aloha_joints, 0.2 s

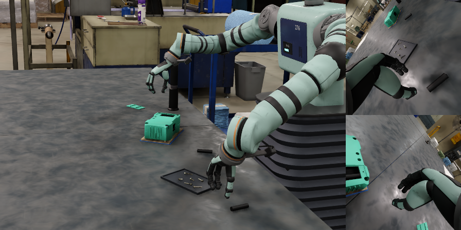R joints 29 64 -26 117 66 -85 72, 491 -299 131, 0 0 -100, 100 0 0, 24, tips 13 21 105, 20 57 105, 5 58 105. L joints 66 72 -94 55 -43 72 52, 494 445 50, 0 -1 -100, -24 97 -1, 39, tips 13 -12 104, 20 -63 105, 6 -66 105. Torso joints 246. Base. Camera 902 1530 566, -24 -93 -27, -97 24 3
[1.150, 1.255, -1.647, 0.968, -0.758, 1.251, 0.903, 0.49, 0.013, -0.012, 0.104, 0.020, -0.063, 0.105, 0.006, -0.066, 0.105, 0.506, 1.114, -0.450, 2.047, 1.151, -1.484, 1.249, 0.30, 0.013, 0.021, 0.105, 0.020, 0.057, 0.105, 0.005, 0.058, 0.105, 0.246, 0.000, 0.000, 0.000]

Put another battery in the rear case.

[1.132, 1.234, -1.641, 0.943, -0.751, 1.244, 0.889, 0.40, 0.013, -0.016, 0.104, 0.020, -0.062, 0.105, 0.006, -0.062, 0.105, 0.505, 1.115, -0.449, 2.047, 1.151, -1.483, 1.249, 0.30, 0.013, 0.020, 0.105, 0.020, 0.058, 0.105, 0.005, 0.058, 0.105, 0.246, 0.000, 0.000, 0.000]
